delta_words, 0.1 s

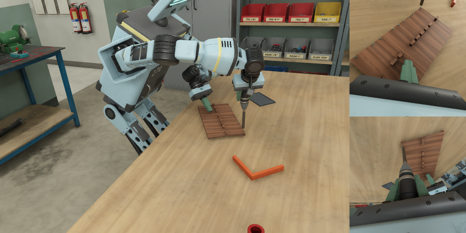R 251 500 1073, -3 89 46, -100 1 -7, 36. L 127 647 1270, 38 73 -57, -83 0 -56, 0. Base. Camera 674, -3 47 88, 100 7 0

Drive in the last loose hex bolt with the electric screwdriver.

R down 7 near 5 tipaway 0 close 36 L down 11 tipaway 1 tipleft 1 B500500500
